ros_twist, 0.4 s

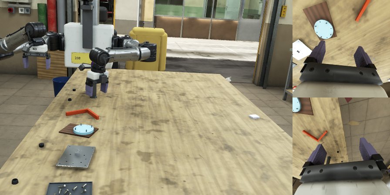R 539 -188 281, 0 0 -100, -1 -100 0, 94. L 612 111 185, -6 -7 -100, -74 68 -1, 82. Base. Camera 2062 263 633, -95 6 -31, 4 100 6

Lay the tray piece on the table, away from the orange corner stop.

right_twist: {linear: {x: 0.000, y: 0.000, z: 0.000}, angular: {x: 0.00, y: 0.00, z: 0.00}}
right_gripper: {position: 0.094}
left_twist: {linear: {x: 0.102, y: -0.105, z: -0.159}, angular: {x: 0.12, y: -0.04, z: 0.69}}
left_gripper: {position: 0.082}
cmd_vel: {linear: {x: 0.000, y: 0.000}, angular: {z: 0.000}}
